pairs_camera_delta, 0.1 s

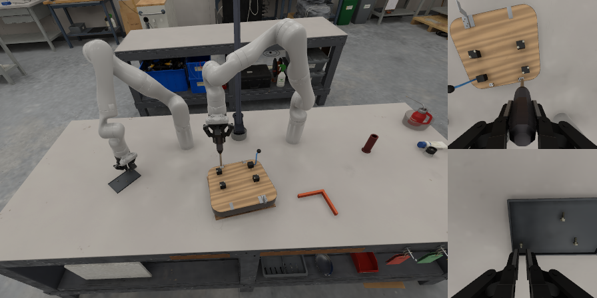R -532 100 1203, -12 59 80, -65 56 -51, 11. L -22 -48 985, 4 72 70, -100 5 1, 30. Camera 929, -5 -71 -71

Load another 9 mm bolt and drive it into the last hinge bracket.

R: position x=+1 y=+4 z=+2 rotation rx=-0.1 ry=-0.1 rz=+0.0 | L: position x=+0 y=-1 z=+0 grip=-11
